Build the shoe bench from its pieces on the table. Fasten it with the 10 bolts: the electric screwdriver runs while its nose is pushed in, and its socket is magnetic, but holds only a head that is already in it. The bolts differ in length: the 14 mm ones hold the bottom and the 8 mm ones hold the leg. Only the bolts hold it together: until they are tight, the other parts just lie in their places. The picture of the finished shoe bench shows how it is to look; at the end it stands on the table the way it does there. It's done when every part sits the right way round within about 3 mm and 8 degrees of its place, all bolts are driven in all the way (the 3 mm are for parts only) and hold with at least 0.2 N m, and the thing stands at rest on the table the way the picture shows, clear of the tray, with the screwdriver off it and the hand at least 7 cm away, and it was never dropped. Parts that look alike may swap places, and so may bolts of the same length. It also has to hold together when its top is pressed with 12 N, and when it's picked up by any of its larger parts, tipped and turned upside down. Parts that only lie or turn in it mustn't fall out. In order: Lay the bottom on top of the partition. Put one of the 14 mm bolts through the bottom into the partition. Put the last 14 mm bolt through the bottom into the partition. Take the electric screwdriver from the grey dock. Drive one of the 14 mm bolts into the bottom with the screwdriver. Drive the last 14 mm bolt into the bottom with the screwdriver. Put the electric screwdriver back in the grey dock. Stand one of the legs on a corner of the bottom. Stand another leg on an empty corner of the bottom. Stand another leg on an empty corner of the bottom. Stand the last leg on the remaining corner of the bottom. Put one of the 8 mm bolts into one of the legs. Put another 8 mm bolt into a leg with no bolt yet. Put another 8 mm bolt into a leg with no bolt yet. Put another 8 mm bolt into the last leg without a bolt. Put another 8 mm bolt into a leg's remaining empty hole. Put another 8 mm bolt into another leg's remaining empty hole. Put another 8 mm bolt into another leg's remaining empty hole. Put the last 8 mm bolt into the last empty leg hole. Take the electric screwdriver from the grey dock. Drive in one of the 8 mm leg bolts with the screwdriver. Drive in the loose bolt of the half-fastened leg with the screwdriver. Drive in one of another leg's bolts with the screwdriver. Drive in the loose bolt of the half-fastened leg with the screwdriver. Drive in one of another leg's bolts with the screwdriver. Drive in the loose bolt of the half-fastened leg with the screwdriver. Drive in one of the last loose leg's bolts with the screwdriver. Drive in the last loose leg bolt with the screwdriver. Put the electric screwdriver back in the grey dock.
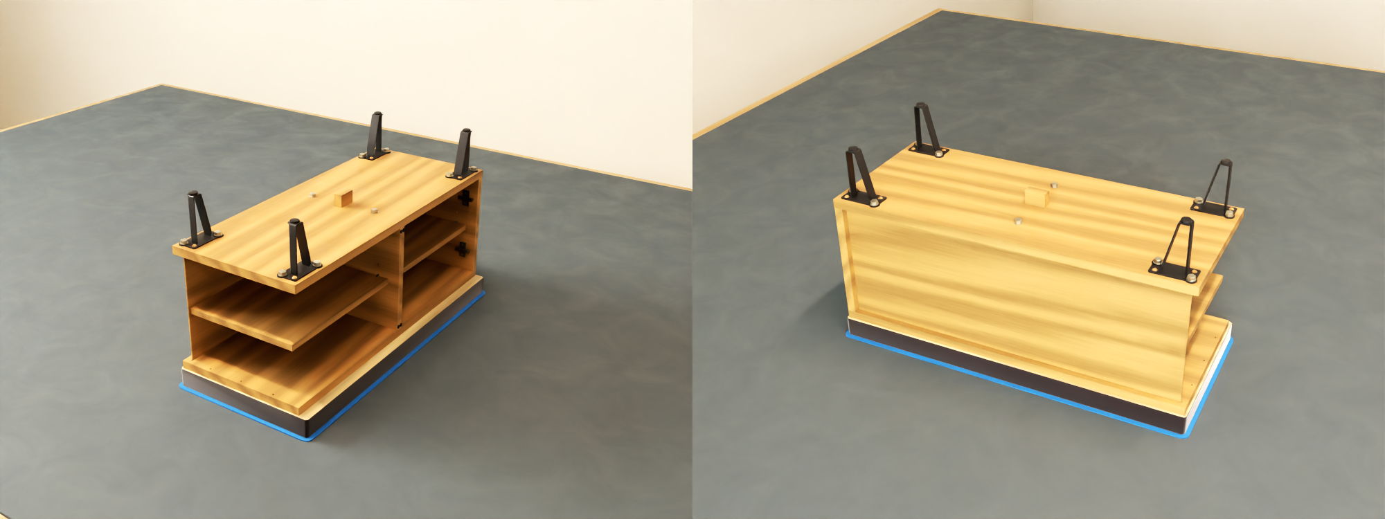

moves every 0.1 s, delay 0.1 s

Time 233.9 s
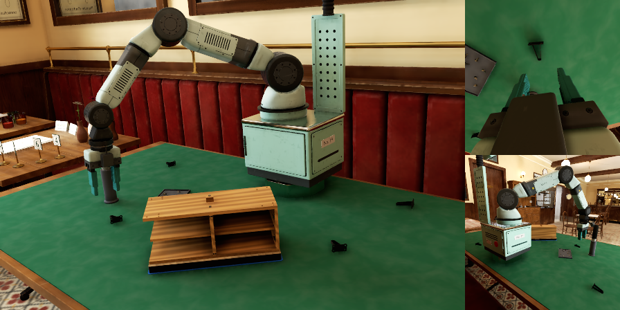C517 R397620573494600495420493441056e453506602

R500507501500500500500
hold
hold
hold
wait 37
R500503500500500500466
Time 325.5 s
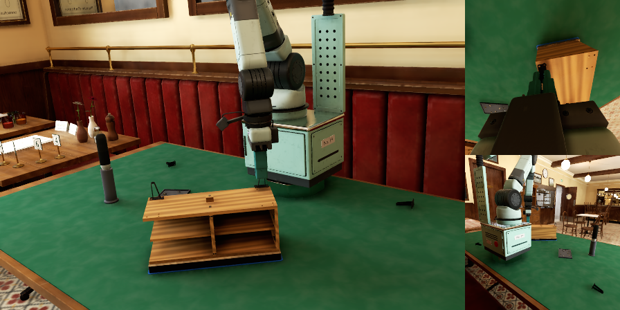C517 R512596525500600500507500400008e508469568

R500504500
R500503500
R500503500
R500500500
hold
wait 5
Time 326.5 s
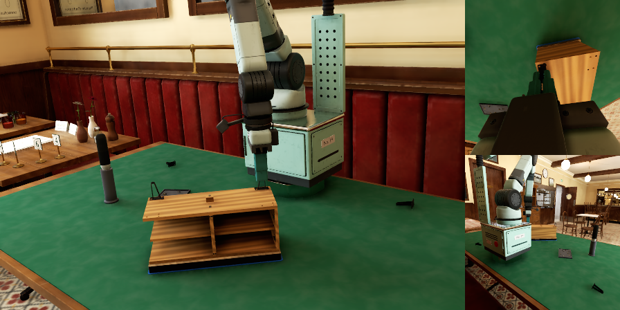C517 R512597525500600500507500400008e507469568

hold
hold
hold
R500500500500500500524
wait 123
R500497500
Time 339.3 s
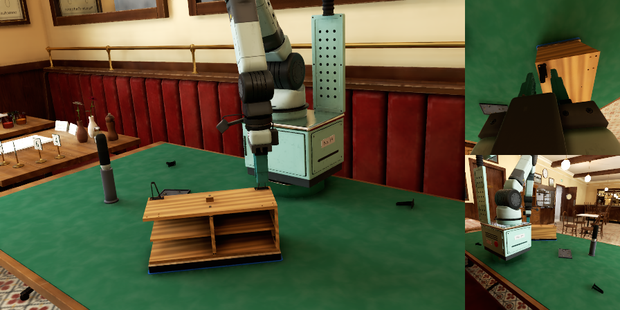C517 R512597525500600500507500400032e507469568

R500489499
R504483499499501500524
R517482500498504500500
R532488501498507499500
R542500500498508498500
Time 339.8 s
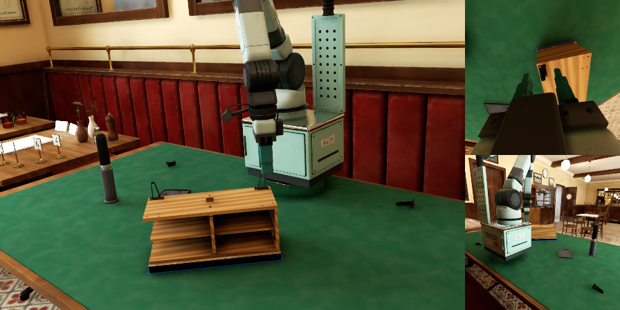C517 R519590525501600498501498400056e513465572

R548510499498508497500
R551516501498507497500
R550517502498506497500
R550517505498506496500
R550517507499506496500
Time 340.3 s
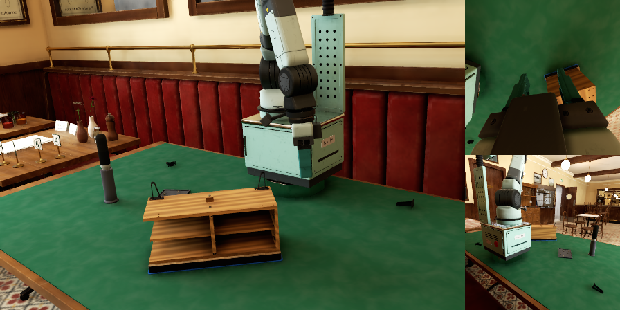C517 R546598527506600494488495401056e527467564

R548518509499505497500
R548518511500504497500
R547518513500504497500
R545517514500504497500
R544518517501504498500
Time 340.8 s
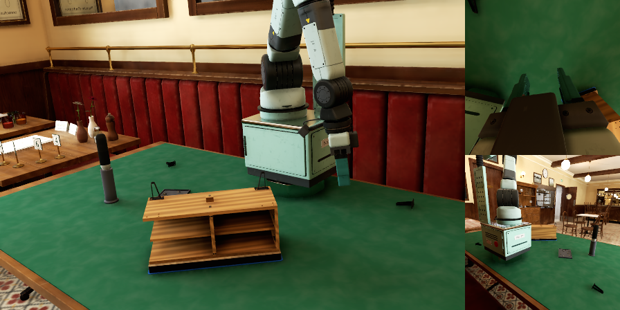C517 R570607535511599493479496402056e548472558

R544519519501505498500
R544517520500505499500
R543515522500505500500
R542516525500505500500
R539516527500505500500
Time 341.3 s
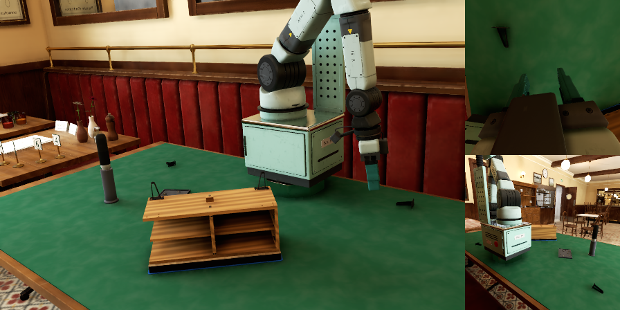C517 R593616547511599494470497405056e574478562

R538515529499506502500
R532513525498506502500
R524510521498506502500
R515507514498505502500
R507503507
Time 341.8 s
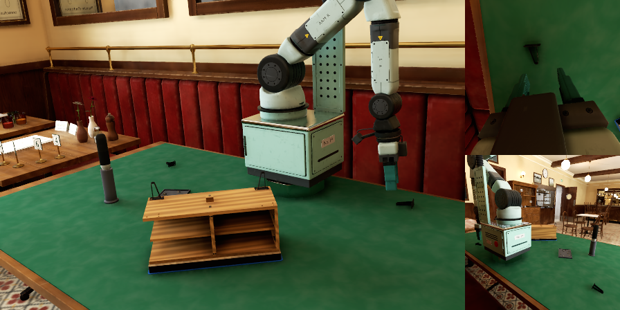C517 R607623560507599490460493408056e595484576

R502501502
R500500500
hold
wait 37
R500502500500500500466
R501510501
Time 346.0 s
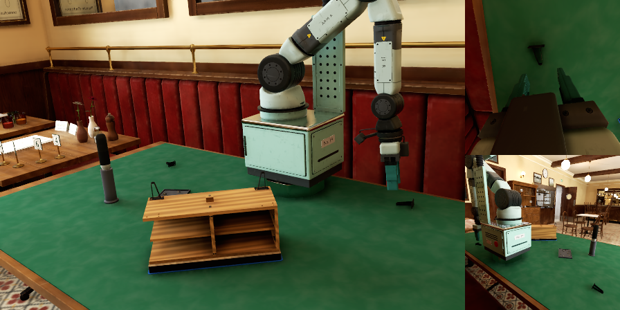C517 R608623561507599489460493409056e596485577

R501518501
R500523501
R500523500
R500519500
R501513500
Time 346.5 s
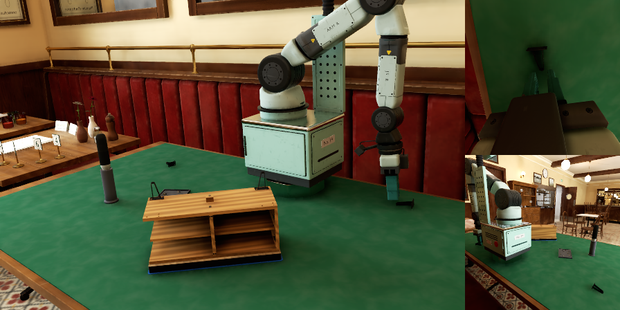C517 R608634561506599489460493409022e602494573

hold
R500502500
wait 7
R500501500
R500503499
R500504499
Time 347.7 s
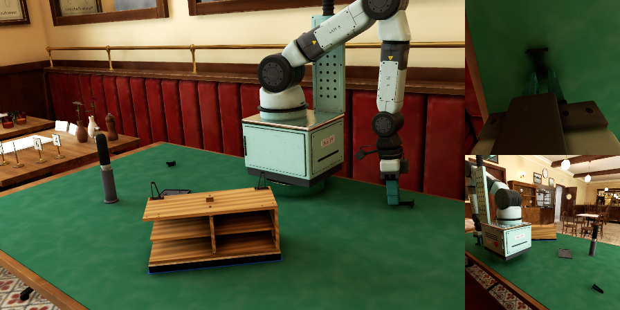C517 R608636561507599489460493409022e603496572

R501503500
R501503501
hold
R500500500
hold
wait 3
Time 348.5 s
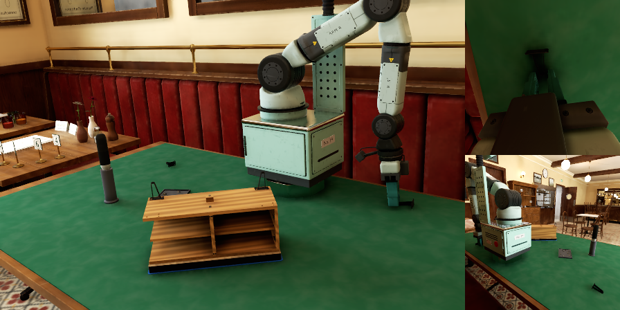C517 R608637561507599489460493409022e603497572

hold
hold
hold
hold
R500500500500500500494
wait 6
R500500500500500500495
hold
R500500500500500500497
hold
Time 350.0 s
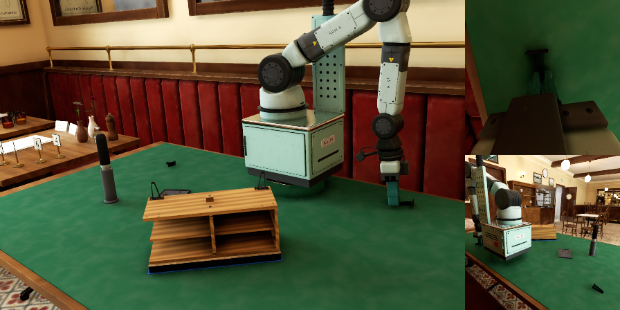C517 R608637561507599489460493409010e603497572

hold
hold
R500500500500500500497
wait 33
R500498501501500500500
R499490502503502502500
R499482505507505504500
R499478511513509508500
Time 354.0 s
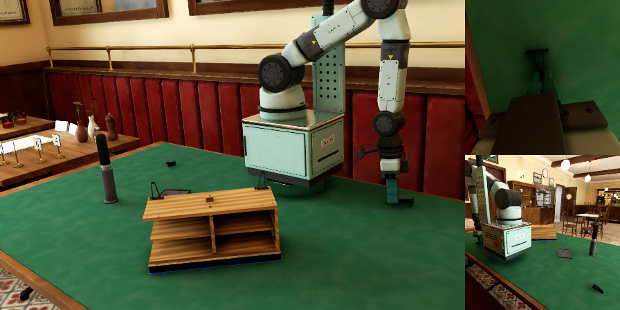C517 R608633562503600494457496410009e600493572

R499478515520513512500
R500481518524514514500
R501485518525515514500
R502490518525514514500
R502492518526514516500
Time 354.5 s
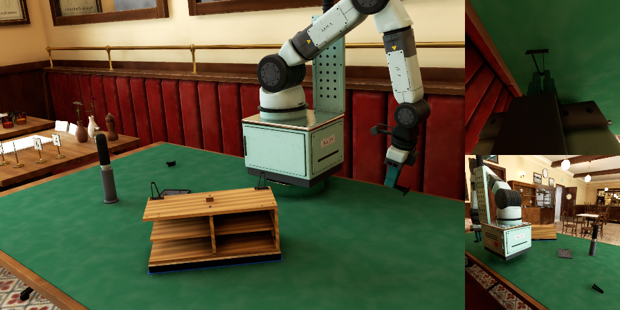C517 R608624571481592534435515425009e594493564

R502494517526513516500
R502496516526512516500
R503498516526512516500
R504499515526511517500
R504499514527510517500e506553483
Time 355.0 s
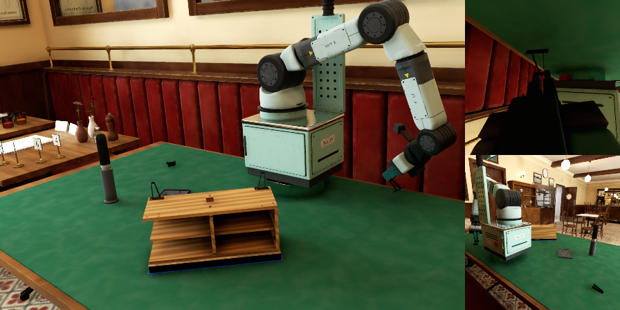C517 R609621579468558575415518450009e597514552

R503500513526509516500
R503501511523507513500
R502503508518505510500
R501506504511503505500
R500508502505502502500
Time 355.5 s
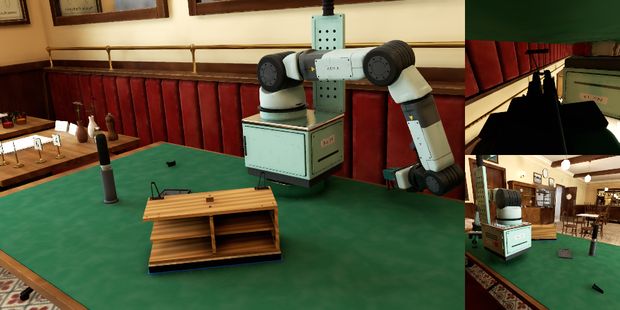C517 R610622584469521593407513466009e598537547

R500505501
hold
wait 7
R500501500
R500503500
R500504500
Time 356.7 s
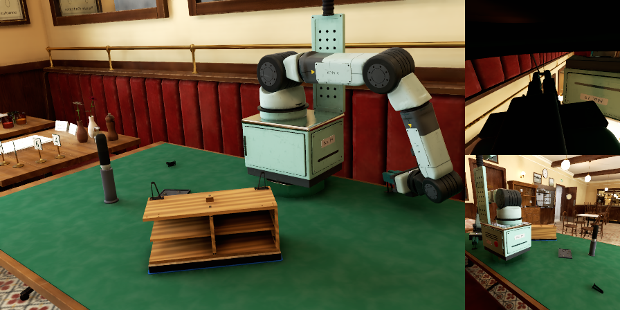C517 R610624584469520593407513467009e598539547

R501503500
R501502500
R500502500
R499503500
R500500500
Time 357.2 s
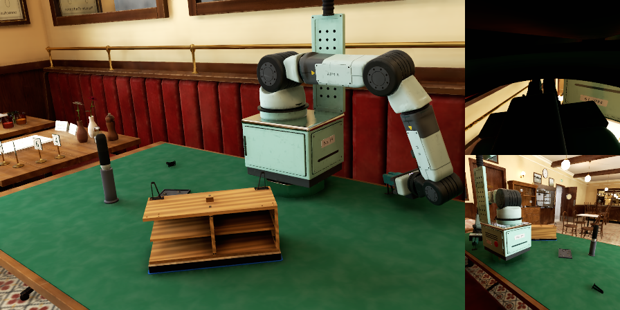C517 R610625584469519593407513467009e598540547

hold
hold
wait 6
R500500500500500500523
hold
hold
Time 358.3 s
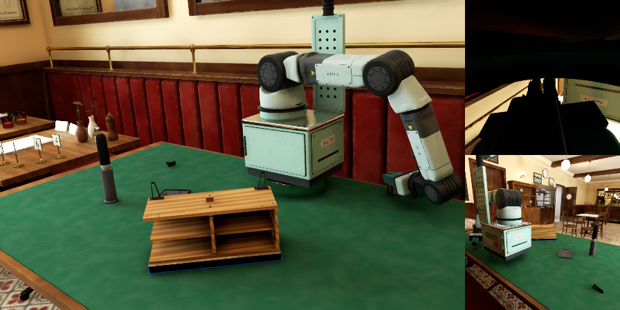C517 R610625584469520593407513467009e598540547

hold
hold
hold
hold
hold
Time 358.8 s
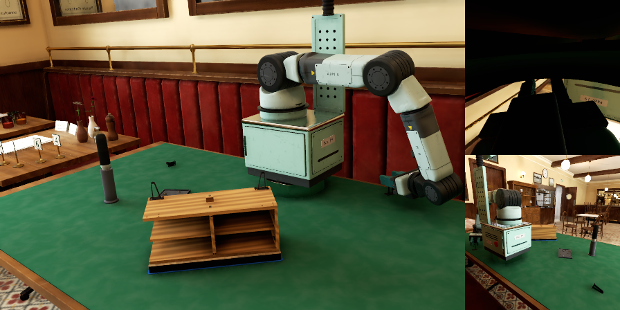C517 R610625584469520593407513467032e598540547

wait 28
R499500500e494501495
Re485503488
Re479506484
Re477508484
Re477510485
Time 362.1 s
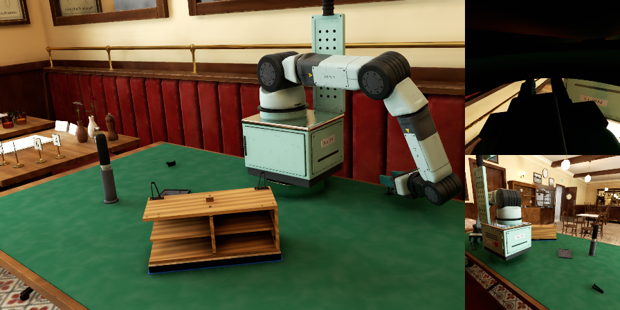C517 R610625584469520593407513467032e590542541

R500499500e477510486
R500493500499500499500
R499486501498499497500e491485495
R499486502493496490500
R499490501488493482500
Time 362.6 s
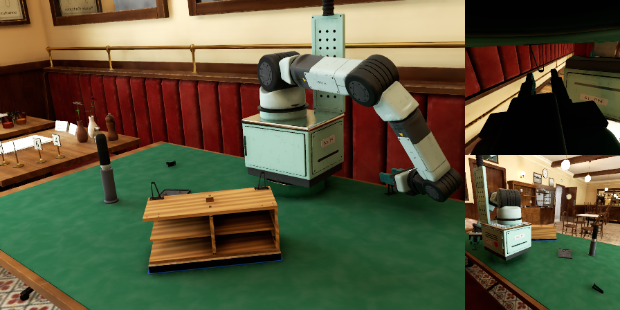C517 R610621584469523592408515465032e583537536

R499493501485490478500
R499496499484489477500
R499497499484487477500
R500498498484485477500
R501499498484484478500
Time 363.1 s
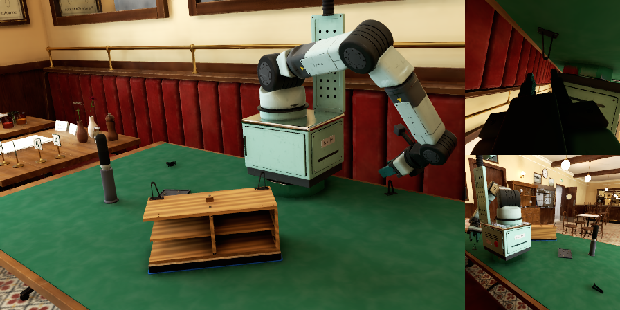C517 R609618584469559575429539441032e580516539

R501500498484483479500
R502500498484482480500
R503501497483481481500
R503502497483480483500
R503503497483480484500
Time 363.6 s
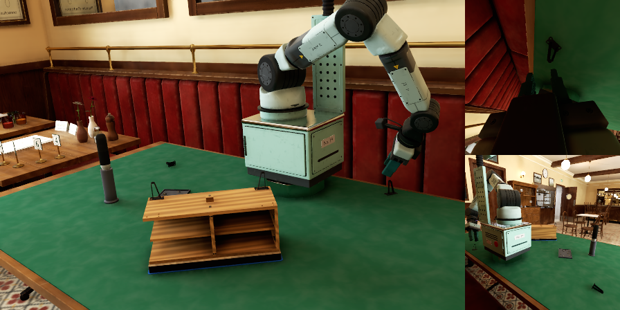C517 R610619583478586545470538413032e581498548

R502504497483478485500
R502505497483478486500
R502505497483478487500
R502505498484479489500
R502505499487483491500
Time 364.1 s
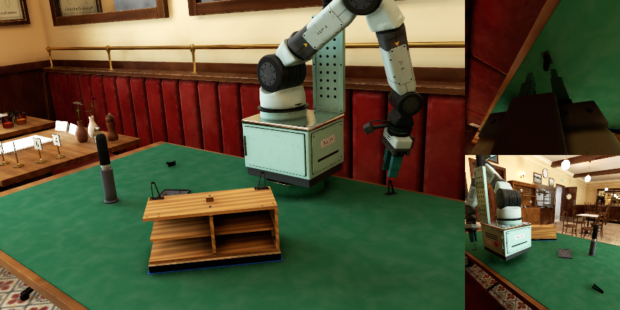C517 R611621582493599511516512402032e592486569

R501504500491488494500
R500502500495493497500
hold
hold
hold
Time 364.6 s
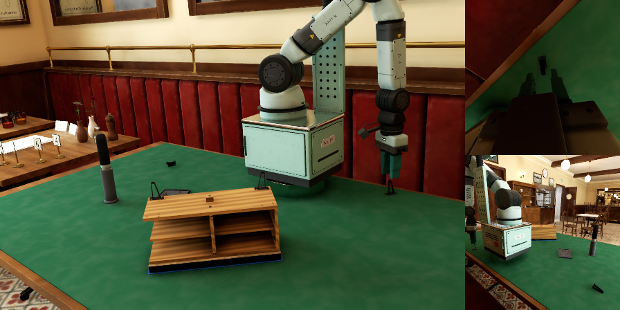C517 R612623582500600500531500405032e599484583

hold
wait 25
Re498500497
Re496500494
Re495501491
Re494501488
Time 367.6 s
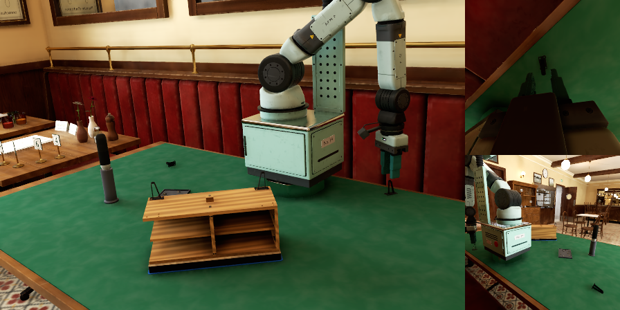C517 R612623582500600500531500405032e598484580

Re492502485
Re489503481
Re486505476
R501502500500500500490e489507478
R501508500
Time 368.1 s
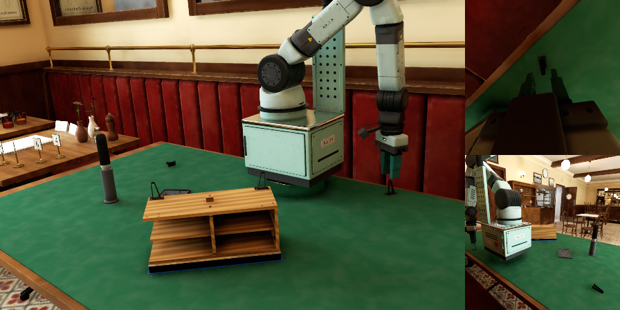C517 R612623582500600500531500405032e593486570

R500513500e508511496
R500515499
R501515500
R501512500
R500508500
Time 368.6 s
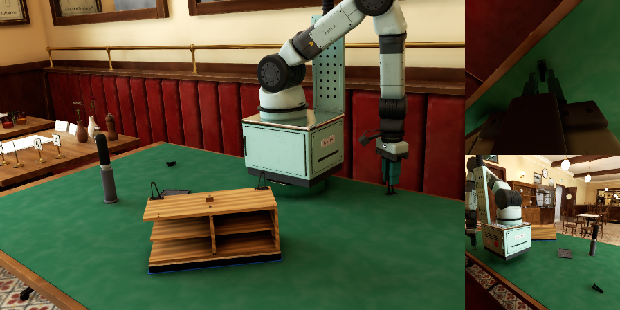C517 R612630582500600500531500405022e597493568

R500504500
hold
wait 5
R500500500500500500494
hold
hold
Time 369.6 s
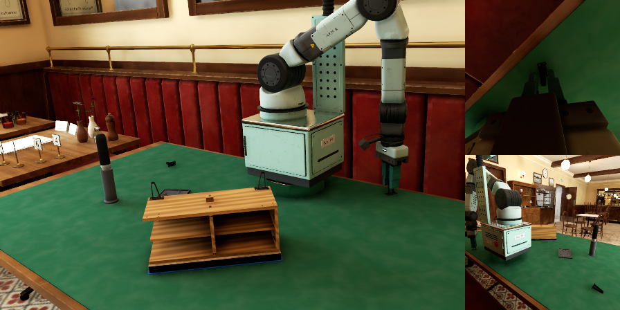C517 R612631582500600500531500405022e598494567

R500500500500500500494
hold
R500500500500500500496
hold
R500500500500500500497
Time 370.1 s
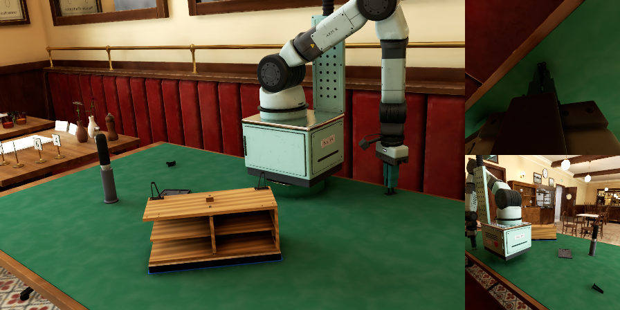C517 R612631582500600500531500405008e598494567

hold
hold
hold
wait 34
R500499499500501500500
R499493497500503500500
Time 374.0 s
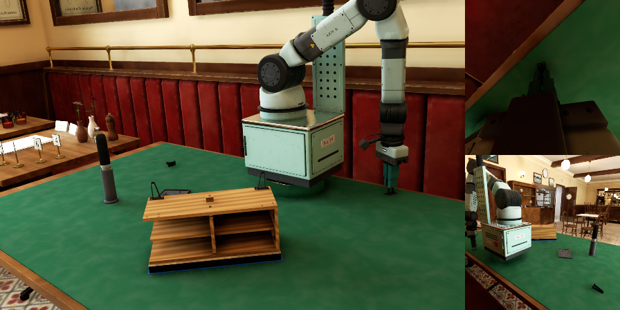C517 R612631582500600500530500405008e598494567

R498487493500507500500
R494485485499515500500
R491485476499524501500
R488485470499529501500
R488483467499532501500
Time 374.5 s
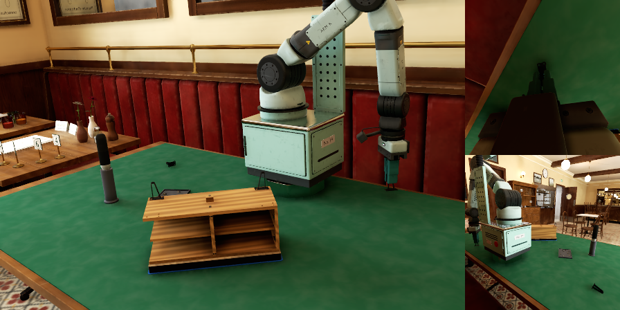C517 R609624572499600499498499400008e589487564

R485482466499532501500
R483482467500531500500
R481483468500531500500
R478483468499532500500
R477482469499532500500
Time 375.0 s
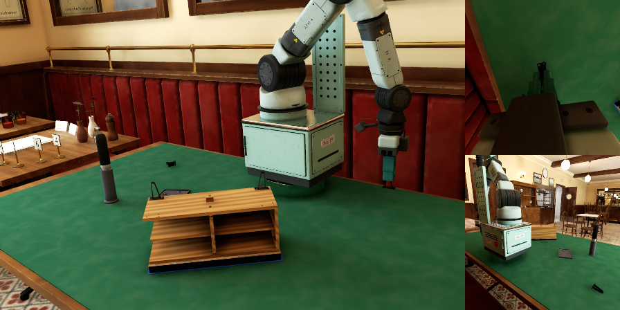C517 R601614554498600499443498418008e571480557

R475482468500532500500
R474482468500532500500
R473482469500531500500
R471483471499531500500
R469484471499532500500
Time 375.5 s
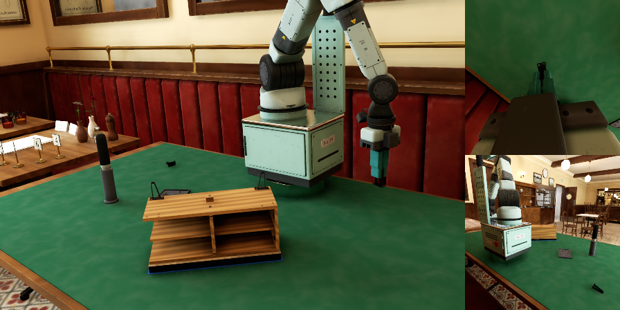C517 R587605537498600500407498463008e554475556

R467484471500532500500
R465484473500531500500
R464484474500532500500
R462485475500532500500
R460486476499532500500
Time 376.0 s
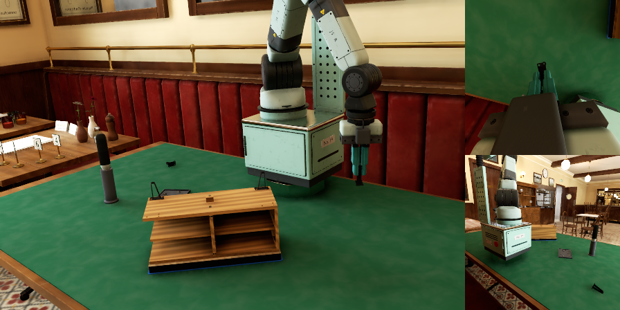C517 R569596522498600501402498522008e542471558

R459487478499531500500
R456488480500532499500e477497505
R456490483500531499500
R453491485500531500500
R452492487499531500500
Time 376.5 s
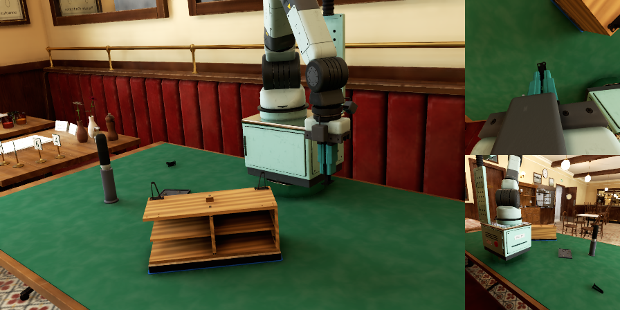C517 R547590510500600501430499572008e531469560

R451495489499532500500
R451497491500531500500
R452502494500530500500
R454506496500528501500
R463508498499522501500
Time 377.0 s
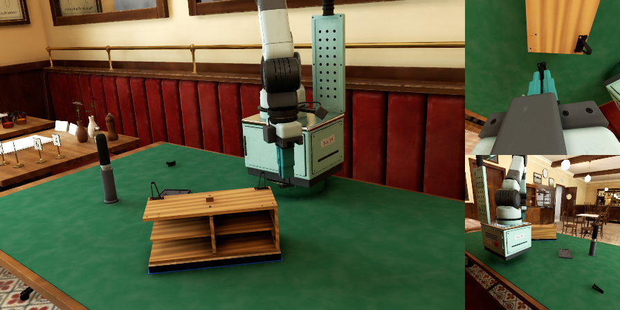C517 R521590505501600501480500598008e523471559

R475508500499514500500
R486505500500507500500
hold
hold
R501500500
hold
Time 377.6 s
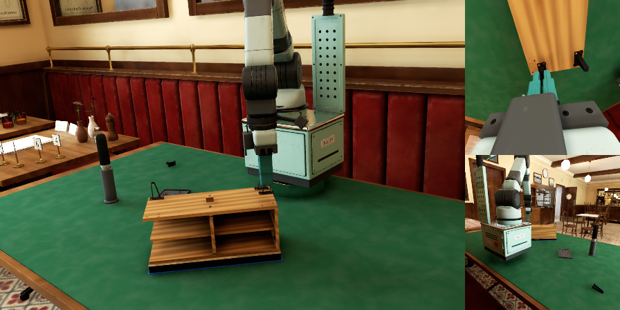C517 R514592504501600500493500600008e521472558

hold
R500500500
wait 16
R500501499
R500504494
R499507489
R499509489
R500509491
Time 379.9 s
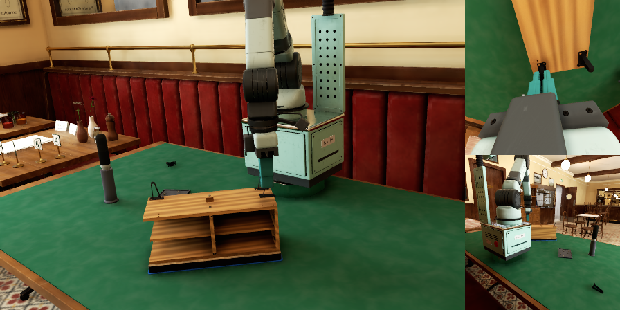C517 R514594501501600500493500600008e521475555

R500506495
hold
R500500500
hold
hold
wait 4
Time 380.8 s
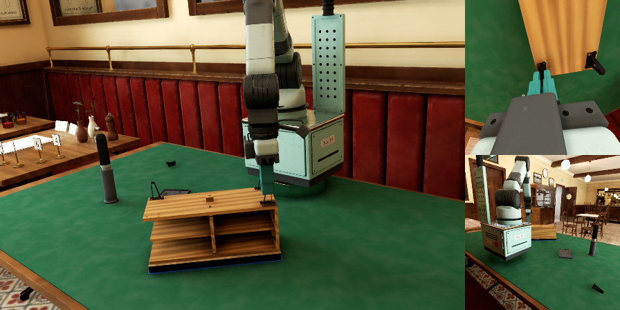C517 R514596499500600500493500600008e521476553

R500501499
R499502499
R499503499
R499503500
R499503500
R499503500
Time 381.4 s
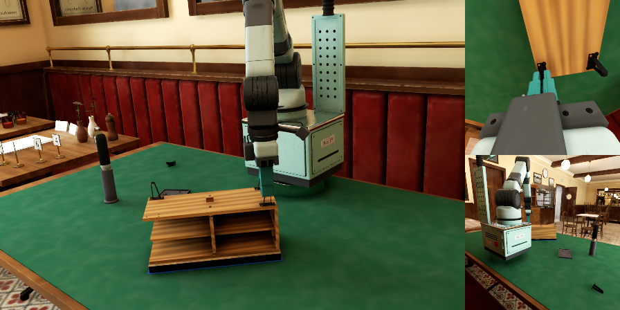C517 R514597499501600500493500600008e520477553

R500500500
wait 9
R499500500500500500524
hold
R500500500
hold
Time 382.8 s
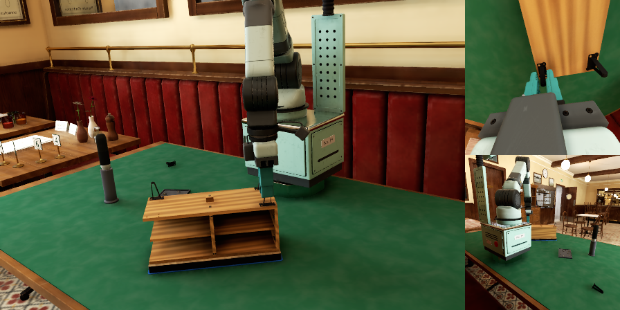C517 R514597499500600500493500600031e520477553

hold
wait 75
R500496500
R500487500
R497475502500500500524
R492464508
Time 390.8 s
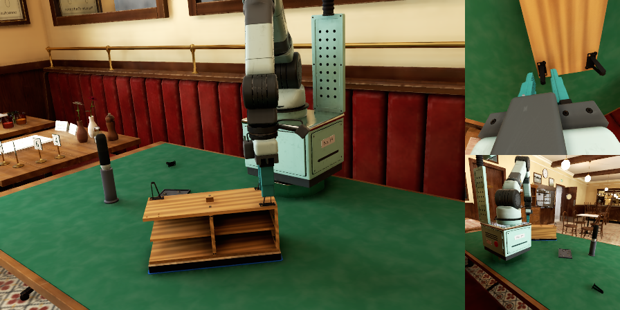C517 R514594499500600500493500600032e521474556

R484459514499498499500
R476460519499495499500
R470462523499493499500
R466467526499491499500
R464472527499490499500
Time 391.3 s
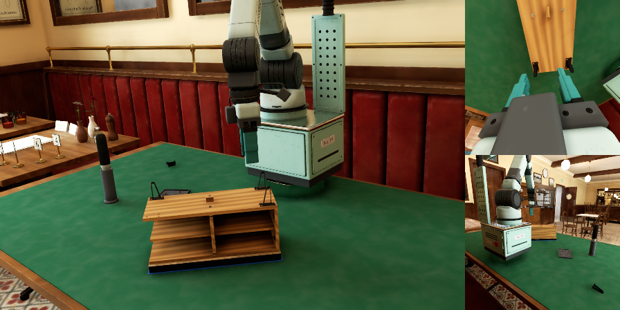C517 R502573508502600498486502599056e517463573

R461475528498488499500
R461479529498486499500
R460482531498485499500
R460485533498484500500
R461487532498483500500
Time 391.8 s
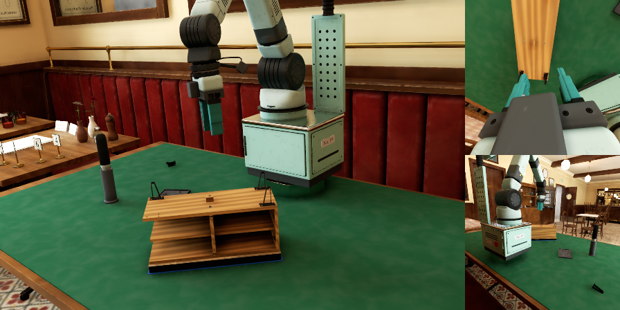C517 R481561522505600495462506592056e512459586

R462490533498482501500
R461493537497481501500
R463496539497481501500
R463498541498481502500
R466500540498481502500
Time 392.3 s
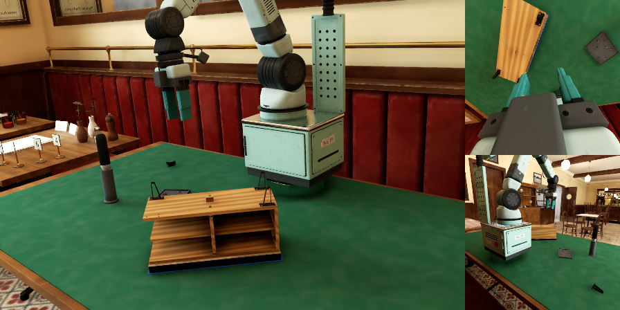C517 R457557542506599491431510572056e506458595

R467503541497481502500
R469505542497481503500
R468506545498480503500
R470508545498481503500
R472510546498481503500
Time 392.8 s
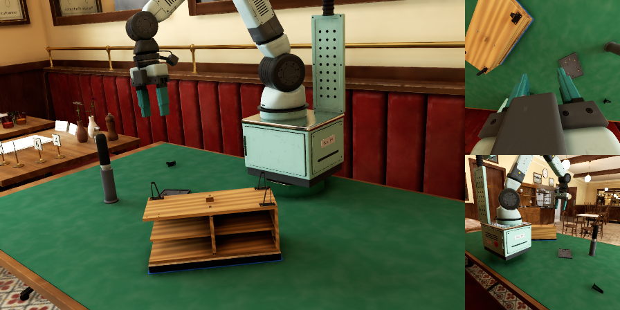C517 R441559562506599489412510546056e499460604

R475511546498482504500
R477512548499482504500
R479513547499482503500
R480513547499483503500
R483514546499484504500e486508525
